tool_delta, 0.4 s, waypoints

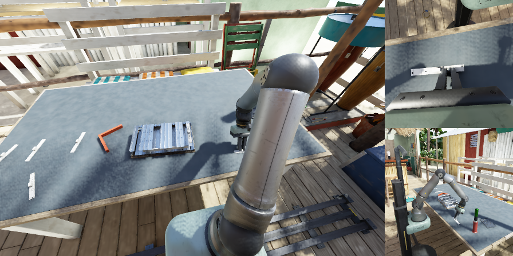R 253 614 416, 5 88 -47, -99 0 -12, 10. Base. Camera 630, 0 74 67, 100 0 0

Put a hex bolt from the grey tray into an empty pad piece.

R505500491500500500501 B500500500
